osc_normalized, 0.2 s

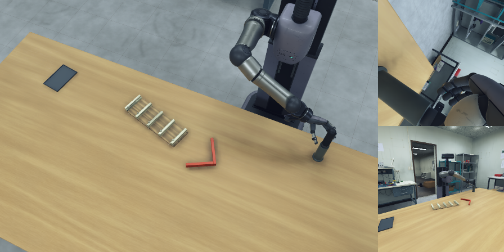R 423 283 120, 63 62 -47, -73 68 -7, 60, tips 13 3 104, 18 75 105, 3 76 105, -11 76 103. Base. Camera 1410 157 1552, -47 -24 -85, -44 90 -1

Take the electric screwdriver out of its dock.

[0.103, 0.094, -0.005, 0.000, 0.000, 0.000, -0.50, 0.000, 0.000, 0.000, 0.000, 0.000, 0.000, 0.000, 0.000, 0.000, 0.000, 0.000, 0.000, 0.000, 0.000, 0.000]
